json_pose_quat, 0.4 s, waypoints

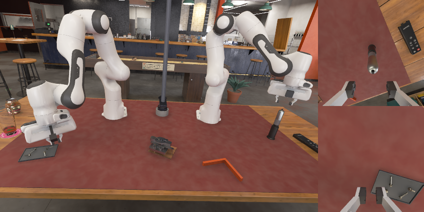R 503 -538 88, 3 10 -99, 55 -83 -7, 17. L 273 708 257, -1 0 -100, 50 87 0, 55. Camera 1167 -93 597, -91 5 -41, 3 100 6
{"right": {"position": [0.503, -0.538, 0.088], "rotation": [0.045, -0.956, -0.288, -0.027], "gripper": 0.017}, "left": {"position": [0.273, 0.708, 0.257], "rotation": [0.004, -0.260, -0.966, 0.001], "gripper": 0.055}}

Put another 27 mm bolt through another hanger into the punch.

{"right": {"position": [0.503, -0.607, 0.061], "rotation": [0.020, -0.949, -0.310, -0.058]}, "left": {"rotation": [0.004, -0.259, -0.966, 0.000]}}
